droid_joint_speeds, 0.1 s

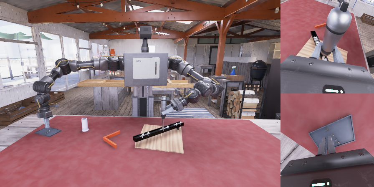R joints 66 89 -100 75 -57 8 118, 277 -737 39, -1 0 -100, 64 77 0, 6. L joints 51 40 -57 109 -55 12 -128, 460 60 182, -8 -88 -47, -100 9 0, 35. Torso joints 740. Base. Camera 1359 -188 527, -96 11 -24, 11 99 0

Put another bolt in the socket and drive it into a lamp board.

[-0.01, 0.05, 0.00, 0.08, 0.04, -0.05, -0.19, 0.93, 0.00, 0.00, 0.00, 0.00, 0.00, 0.00, 0.00, 1.00, 0.000, 0.000, 0.000, 0.00]
